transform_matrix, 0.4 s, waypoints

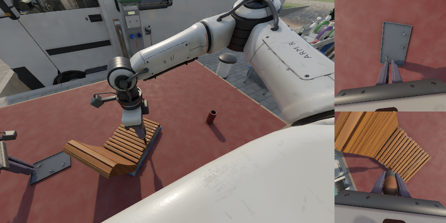R 395 -37 149, 0 0 -100, 95 -30 0, 33. L 492 445 32, -2 5 -100, -93 -37 0, 10. Base. Head -25 50. Camera 139 -33 551, 58 -27 -77, -42 -91 0
right matrix: 0.300 0.954 -0.002 0.395 0.954 -0.300 0.000 -0.037 0.000 -0.002 -1.000 0.149; gripper: 0.033
left matrix: 0.374 -0.927 -0.016 0.492 -0.926 -0.374 0.045 0.445 -0.048 -0.002 -0.999 0.032; gripper: 0.010
base: 0.000 0.000 0.000
head: -0.438 0.872

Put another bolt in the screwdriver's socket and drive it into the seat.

right matrix: 0.301 0.954 -0.001 0.394 0.954 -0.301 -0.003 -0.038 -0.003 0.000 -1.000 0.142; gripper: 0.000
left matrix: 0.374 -0.927 -0.017 0.492 -0.926 -0.374 0.046 0.445 -0.048 -0.002 -0.999 0.032
